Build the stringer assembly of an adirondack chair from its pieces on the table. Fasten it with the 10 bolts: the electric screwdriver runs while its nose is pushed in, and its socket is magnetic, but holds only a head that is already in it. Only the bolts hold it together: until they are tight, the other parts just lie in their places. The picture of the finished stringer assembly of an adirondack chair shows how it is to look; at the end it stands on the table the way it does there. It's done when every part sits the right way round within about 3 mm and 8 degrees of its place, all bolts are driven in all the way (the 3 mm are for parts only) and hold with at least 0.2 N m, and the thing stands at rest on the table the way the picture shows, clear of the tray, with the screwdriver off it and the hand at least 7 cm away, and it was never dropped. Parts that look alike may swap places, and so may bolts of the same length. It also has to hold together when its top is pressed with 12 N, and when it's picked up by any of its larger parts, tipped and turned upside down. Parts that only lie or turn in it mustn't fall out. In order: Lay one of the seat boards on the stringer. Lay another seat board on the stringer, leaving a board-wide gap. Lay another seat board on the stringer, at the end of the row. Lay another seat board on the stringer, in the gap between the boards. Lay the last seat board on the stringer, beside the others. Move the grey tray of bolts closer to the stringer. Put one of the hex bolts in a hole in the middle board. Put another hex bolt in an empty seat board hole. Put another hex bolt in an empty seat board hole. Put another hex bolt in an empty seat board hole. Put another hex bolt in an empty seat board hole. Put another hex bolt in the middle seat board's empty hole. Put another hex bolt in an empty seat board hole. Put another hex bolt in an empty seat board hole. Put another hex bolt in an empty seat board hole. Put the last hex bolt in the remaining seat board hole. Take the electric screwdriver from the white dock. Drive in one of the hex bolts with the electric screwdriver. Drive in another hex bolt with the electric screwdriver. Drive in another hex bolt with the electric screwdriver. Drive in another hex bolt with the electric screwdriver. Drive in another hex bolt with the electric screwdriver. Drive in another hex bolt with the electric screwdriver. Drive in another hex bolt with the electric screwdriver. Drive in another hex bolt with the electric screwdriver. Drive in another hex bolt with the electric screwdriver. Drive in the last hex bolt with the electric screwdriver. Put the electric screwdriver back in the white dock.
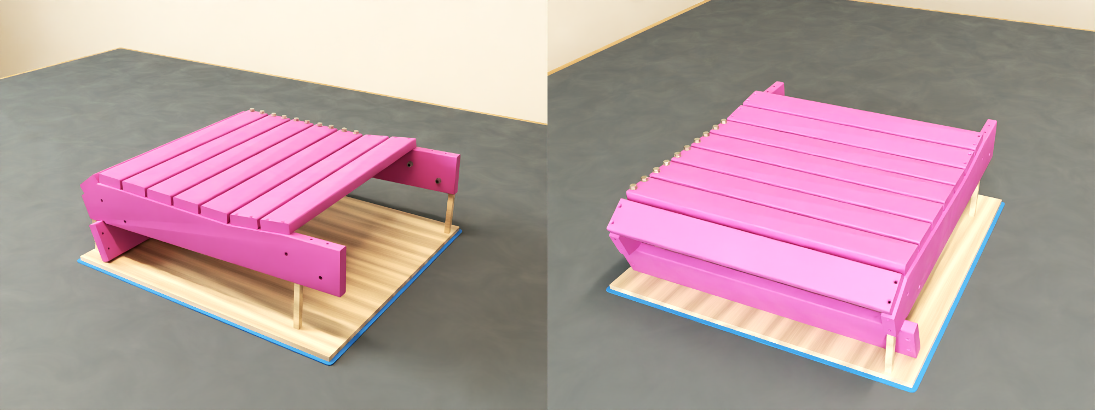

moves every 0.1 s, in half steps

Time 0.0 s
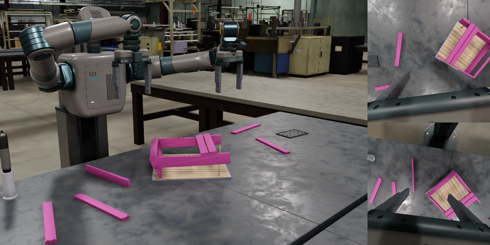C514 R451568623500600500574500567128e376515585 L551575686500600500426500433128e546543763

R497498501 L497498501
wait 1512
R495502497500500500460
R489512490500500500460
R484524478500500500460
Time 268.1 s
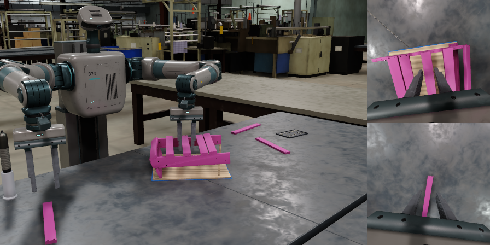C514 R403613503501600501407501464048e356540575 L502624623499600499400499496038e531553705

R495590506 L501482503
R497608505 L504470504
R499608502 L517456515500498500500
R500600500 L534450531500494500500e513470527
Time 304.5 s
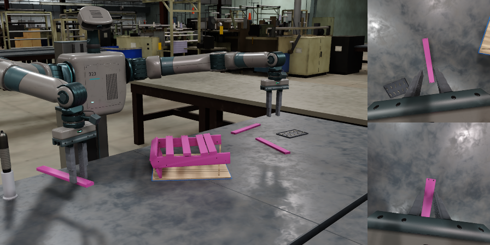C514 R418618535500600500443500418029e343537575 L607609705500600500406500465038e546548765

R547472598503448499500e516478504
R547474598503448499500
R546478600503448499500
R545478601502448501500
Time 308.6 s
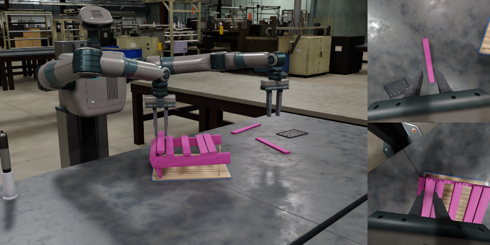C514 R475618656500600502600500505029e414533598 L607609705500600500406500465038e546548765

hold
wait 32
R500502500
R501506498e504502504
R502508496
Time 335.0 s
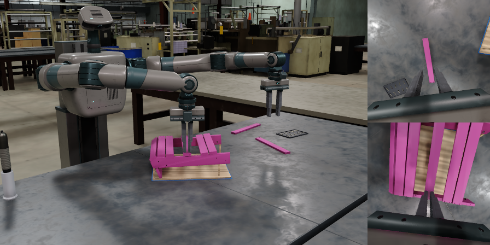C514 R503622611500600502600500504008e418544599 L607609705500600500406500465038e546548765

hold
R495502497
R496502500
R497502501
R497504501
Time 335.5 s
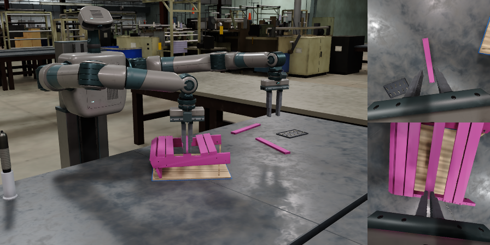C514 R502622611500600502600500504008e418544599 L607609705500600500406500465038e546548765

R497506501
hold
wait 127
R497502501 L498500499500500500510
R496490500 L498510499
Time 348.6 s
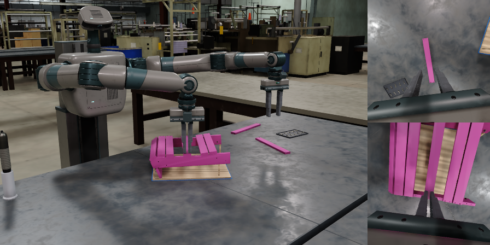C514 R503622611500600502600500504008e418544599 L607609705500600500406500465048e546548765

R492474498e499484502 L498526499
R482448495 L496546498
R463428493 L496564498
R436420490 L496584498
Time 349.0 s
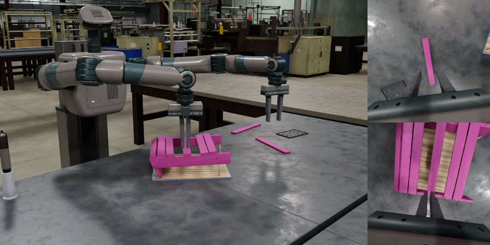C514 R500615610500600502600500504008e416540598 L607617705500600500406500465048e546550765

R408426487 L496598500
R386438482498500499500 L496602498
R369452481 L496596498
R358464480e378468445 L497580501
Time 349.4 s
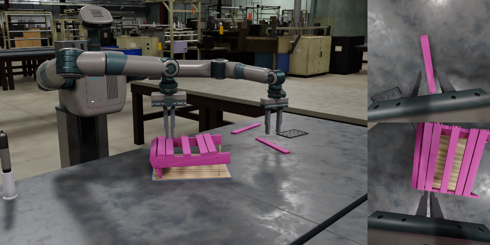C514 R483606607501600501600499505008e402532590 L607632704499600500406499465048e546558764

R353472477 L496564503
R349480475 L495548502
R347486474499500502500 L495534502e500514491
R348492477 L496520500
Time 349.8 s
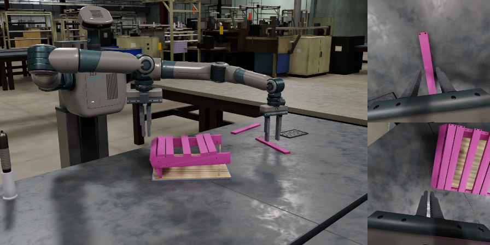C514 R461603603501600500600499504008e381529582 L607640705500600500406500465048e546562764

R351498480e367498471
R353504481
R356508483
R365508483
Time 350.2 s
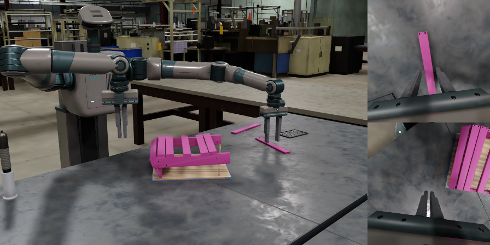C514 R440603600501600500600499505008e360529577 L607641705500600500406500465048e546562764

R378506485
R397504486
R414504488e420510502
R436504490
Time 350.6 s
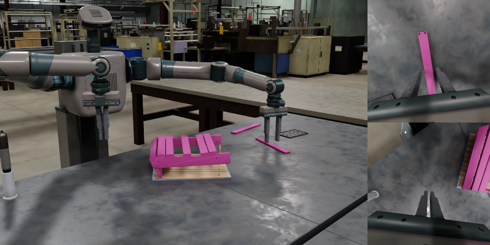C514 R424604598501600500600499505008e343532576 L607641704500600500406500465048e546562764

R453502492
hold
hold
hold
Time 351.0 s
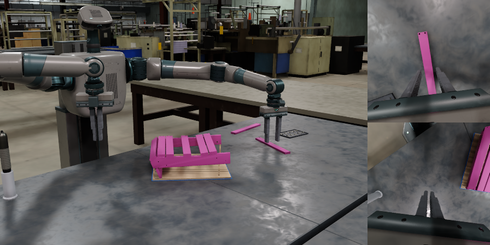C514 R420604597500600500600500505008e337532577 L607641704500600500406500465048e546562764

hold
R497500501
hold
hold
hold
R497498501
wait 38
L497500501
L499508502
L500516500500500500494
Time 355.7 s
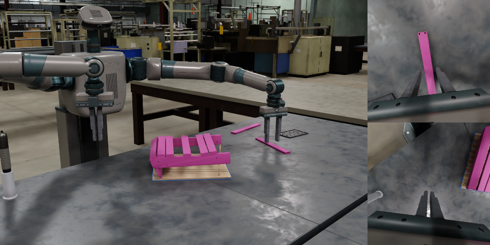C514 R420604597500600500600500505008e337532577 L607641705500600500406500465048e546562764

L500520500
L499522497
L498518499
L498512499
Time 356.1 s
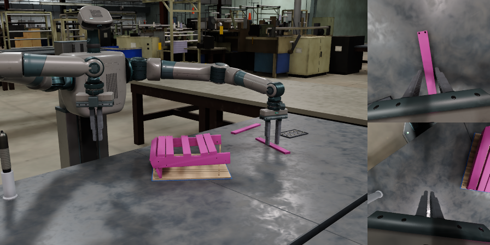C514 R420604597500600500600500505008e337532577 L607645704500600500406500465042e546564763

hold
hold
L497498501498500499460
L497498501500500500460
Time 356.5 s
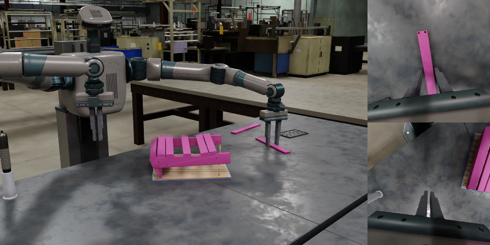C514 R420604597500600500600500505008e337532577 L607646704500600500406500465029e546564763

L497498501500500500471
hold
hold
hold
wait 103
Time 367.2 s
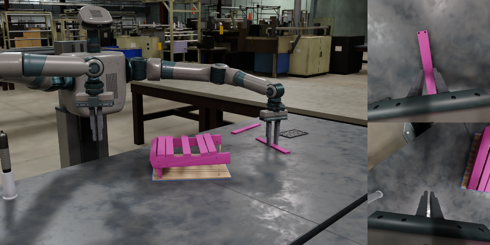C514 R420604597500600500600500505008e337532577 L607646704500600499406499465029e546564763

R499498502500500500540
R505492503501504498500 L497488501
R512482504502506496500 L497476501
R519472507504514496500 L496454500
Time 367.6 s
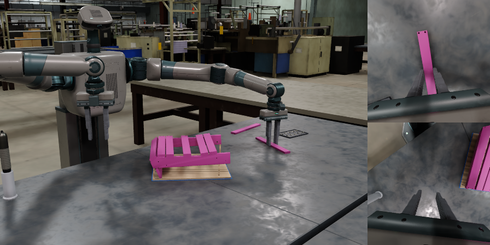C514 R421603597501600500600499503048e337532577 L607644704499600500406499465029e546564763

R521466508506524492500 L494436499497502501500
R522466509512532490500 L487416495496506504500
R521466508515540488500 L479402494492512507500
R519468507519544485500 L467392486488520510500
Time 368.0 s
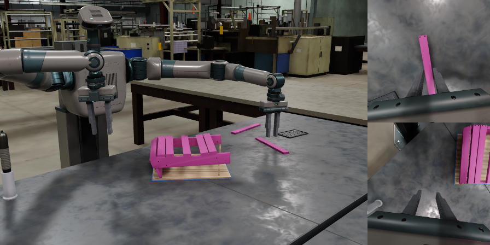C514 R424598598506600506599495486048e337531577 L605632703498600497405497468030e546560765

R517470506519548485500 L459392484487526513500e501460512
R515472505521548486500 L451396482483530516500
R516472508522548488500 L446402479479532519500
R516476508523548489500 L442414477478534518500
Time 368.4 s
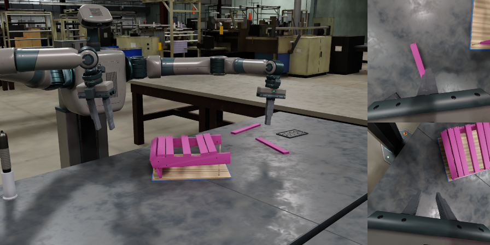C514 R427594599515598514591491461048e333531577 L599617700489599489402487484000e546554768

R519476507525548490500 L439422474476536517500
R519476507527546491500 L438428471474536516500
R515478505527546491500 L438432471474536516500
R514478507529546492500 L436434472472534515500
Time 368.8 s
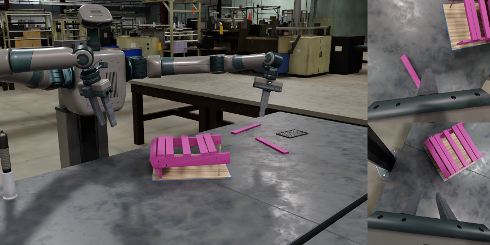C514 R430591600524594522578494438048e330532578 L590606696478595479403478505000e546552771

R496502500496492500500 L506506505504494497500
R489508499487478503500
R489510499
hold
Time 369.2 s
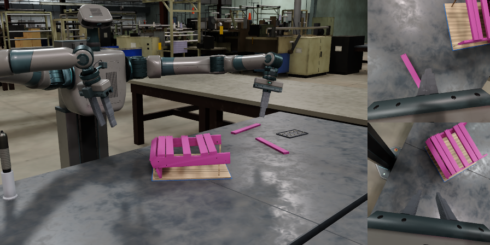C514 R430591600522595521582493443048e329533578 L592608697480596481402480500000e546553771

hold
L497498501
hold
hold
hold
